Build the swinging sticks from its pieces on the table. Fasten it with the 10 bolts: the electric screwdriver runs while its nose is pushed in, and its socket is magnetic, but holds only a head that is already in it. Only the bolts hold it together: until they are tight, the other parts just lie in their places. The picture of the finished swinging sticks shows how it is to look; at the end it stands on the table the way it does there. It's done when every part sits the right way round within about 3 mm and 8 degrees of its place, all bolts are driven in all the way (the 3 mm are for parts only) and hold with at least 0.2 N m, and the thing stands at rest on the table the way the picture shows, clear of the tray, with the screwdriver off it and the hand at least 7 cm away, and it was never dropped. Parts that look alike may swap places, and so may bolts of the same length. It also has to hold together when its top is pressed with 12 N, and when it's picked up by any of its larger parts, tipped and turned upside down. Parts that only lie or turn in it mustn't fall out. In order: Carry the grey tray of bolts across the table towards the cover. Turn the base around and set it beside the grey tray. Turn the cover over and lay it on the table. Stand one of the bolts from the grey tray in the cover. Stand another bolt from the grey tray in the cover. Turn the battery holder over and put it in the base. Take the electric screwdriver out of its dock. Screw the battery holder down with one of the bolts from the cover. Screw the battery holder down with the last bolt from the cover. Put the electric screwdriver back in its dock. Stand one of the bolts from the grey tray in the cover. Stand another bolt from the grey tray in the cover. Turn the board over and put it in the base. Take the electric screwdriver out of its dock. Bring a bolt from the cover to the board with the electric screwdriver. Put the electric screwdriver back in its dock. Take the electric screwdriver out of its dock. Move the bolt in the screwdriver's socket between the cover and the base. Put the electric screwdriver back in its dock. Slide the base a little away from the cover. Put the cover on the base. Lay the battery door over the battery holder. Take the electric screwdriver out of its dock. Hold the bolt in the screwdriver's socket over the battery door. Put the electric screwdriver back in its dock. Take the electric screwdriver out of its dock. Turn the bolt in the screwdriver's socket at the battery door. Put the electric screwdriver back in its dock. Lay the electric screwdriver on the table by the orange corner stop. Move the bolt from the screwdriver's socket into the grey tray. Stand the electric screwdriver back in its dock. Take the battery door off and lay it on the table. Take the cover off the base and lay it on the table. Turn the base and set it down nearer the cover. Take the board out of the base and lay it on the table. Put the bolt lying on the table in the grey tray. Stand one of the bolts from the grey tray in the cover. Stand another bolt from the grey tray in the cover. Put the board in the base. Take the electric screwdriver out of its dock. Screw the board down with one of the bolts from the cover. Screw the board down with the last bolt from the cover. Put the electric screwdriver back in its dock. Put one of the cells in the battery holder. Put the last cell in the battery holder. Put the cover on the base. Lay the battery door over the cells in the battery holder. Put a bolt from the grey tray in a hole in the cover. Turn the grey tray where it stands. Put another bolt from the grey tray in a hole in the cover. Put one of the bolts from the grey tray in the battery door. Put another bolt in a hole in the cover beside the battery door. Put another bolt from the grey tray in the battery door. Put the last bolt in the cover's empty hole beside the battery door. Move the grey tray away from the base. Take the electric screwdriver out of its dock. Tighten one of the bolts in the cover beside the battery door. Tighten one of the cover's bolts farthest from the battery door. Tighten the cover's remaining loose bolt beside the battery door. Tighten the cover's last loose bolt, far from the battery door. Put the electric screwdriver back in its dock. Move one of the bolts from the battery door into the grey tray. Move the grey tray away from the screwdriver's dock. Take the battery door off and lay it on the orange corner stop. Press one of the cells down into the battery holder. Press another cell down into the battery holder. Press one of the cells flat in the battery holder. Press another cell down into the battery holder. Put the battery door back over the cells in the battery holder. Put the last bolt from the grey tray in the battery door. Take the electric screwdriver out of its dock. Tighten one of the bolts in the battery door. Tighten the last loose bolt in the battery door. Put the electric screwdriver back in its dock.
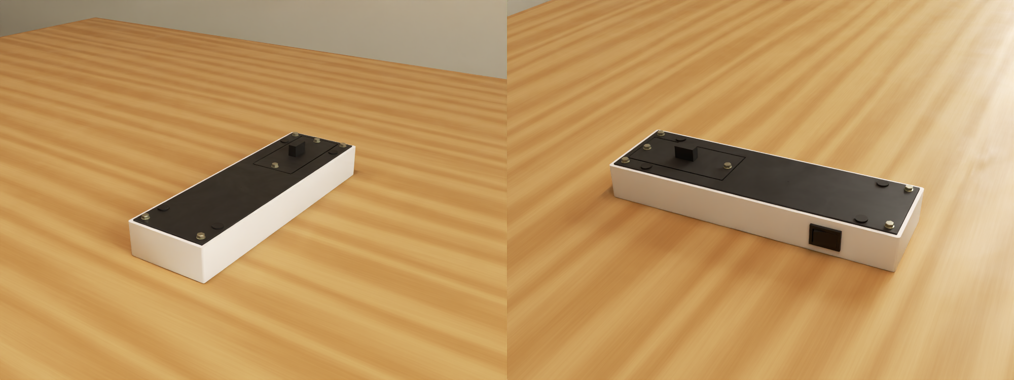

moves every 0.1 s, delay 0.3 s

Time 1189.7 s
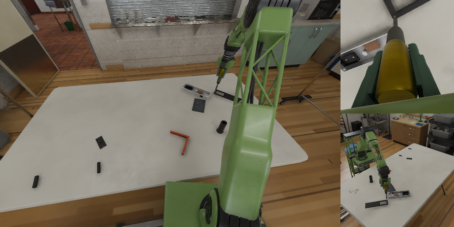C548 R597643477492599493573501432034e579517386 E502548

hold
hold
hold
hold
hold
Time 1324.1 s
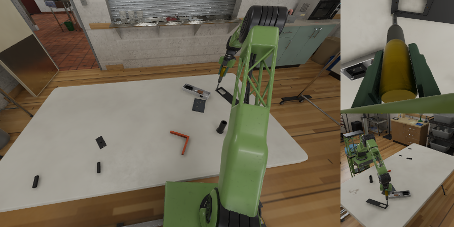C548 R605648491488599488574501433034e586534398 E502548

R500494501
R500493500
R500492500
R500489502
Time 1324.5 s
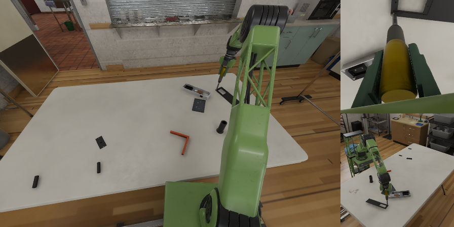C548 R605647491488599488573501432034e586533397 E502548

R501487503
R502488504500500499500
R504491504
R503495503
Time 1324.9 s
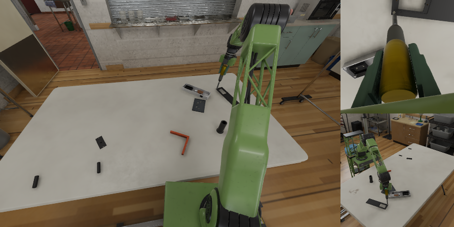C548 R605644492488599489573502432034e585532396 E502548

hold
hold
hold
hold
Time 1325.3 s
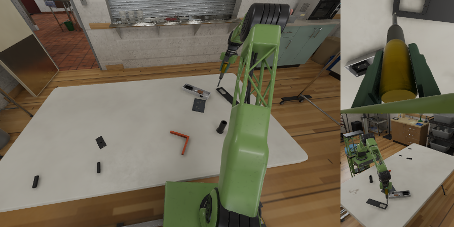C548 R606640493488599489574501432034e585532396 E502548

hold
hold
hold
hold
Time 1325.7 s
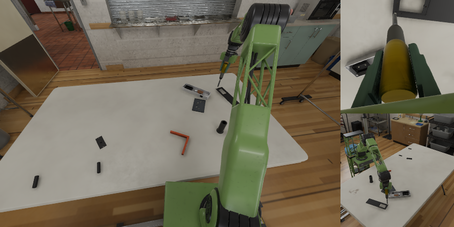C548 R606640493488599489574501432034e585532396 E502548

hold
hold
hold
hold
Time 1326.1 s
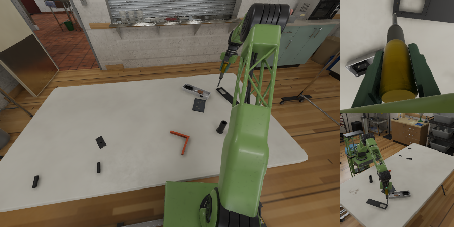C548 R606640493488599489574501432034e585532396 E502548

hold
hold
hold
hold
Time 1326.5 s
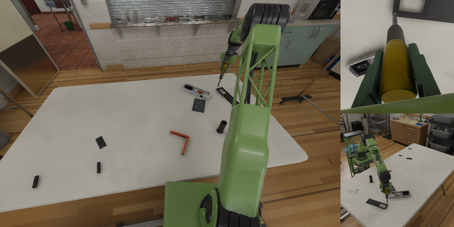C548 R606640493488599489574501432034e585532396 E502548

hold
hold
hold
hold
hold
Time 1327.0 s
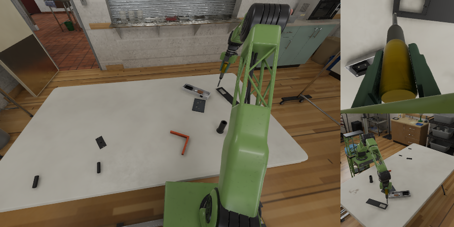C548 R606640493488599489574501432034e585532396 E502548

hold
hold
hold
hold
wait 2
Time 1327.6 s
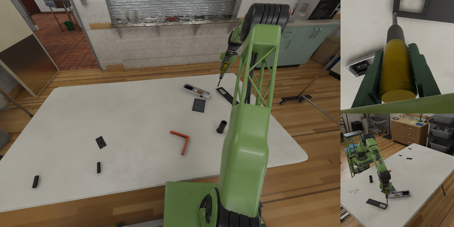C548 R606640493488599489574501432034e585532396 E502548

hold
hold
hold
hold
hold
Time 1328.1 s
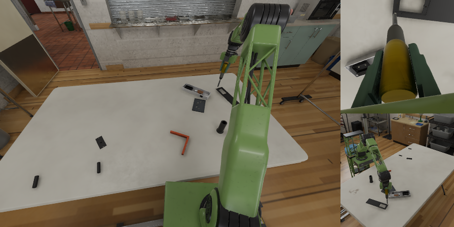C548 R606640493488599489574501432034e585532396 E502548

hold
hold
hold
hold
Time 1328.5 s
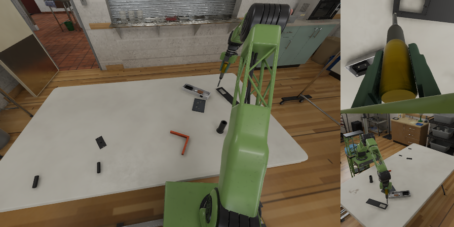C548 R606640493488599489574501432034e585532396 E502548

hold
hold
hold
hold
hold
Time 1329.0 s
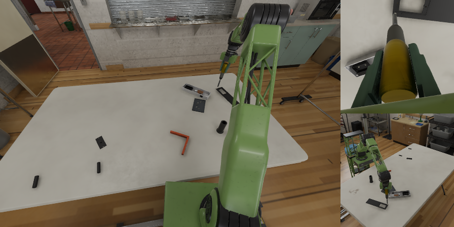C548 R606640493488599489574501432034e585532396 E502548

hold
hold
hold
hold
